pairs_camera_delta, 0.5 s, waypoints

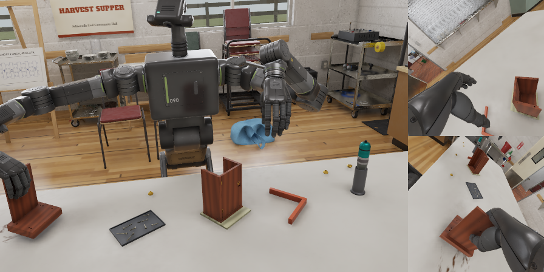R -564 169 985, 5 91 40, 98 4 -22, 0, tips 17 40 123, 23 55 125, 4 55 124, -12 54 122, -28 54 110. L 185 -31 940, -5 93 36, 3 -35 93, 93, tips 15 5 125, 21 -101 125, 4 -104 125, -12 -102 122, -28 -101 104. Base. Camera 654, -5 -92 -40

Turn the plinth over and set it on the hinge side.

R: position x=+56 y=-72 z=-22 rotation rx=-0.1 ry=-1.2 rz=-6.8 thumb thumb_x=+0 thumb_y=+23 thumb_z=-11 index index_x=-3 index_y=-17 index_z=-8 middle middle_x=+1 middle_y=-5 middle_z=-2 ring ring_x=+0 ring_y=-2 ring_z=-1 little little_x=+0 little_y=+0 little_z=+0 | L: position x=-49 y=-30 z=-8 rotation rx=-7.1 ry=+19.3 rz=+28.2 grip=-44 thumb thumb_x=+1 thumb_y=-30 thumb_z=+1 index index_x=+0 index_y=+18 index_z=+2 middle middle_x=+0 middle_y=+13 middle_z=+1 ring ring_x=+0 ring_y=+8 ring_z=+0 little little_x=+0 little_y=+5 little_z=+2 | base forward=+0 left=+0 turn_left=+0.0
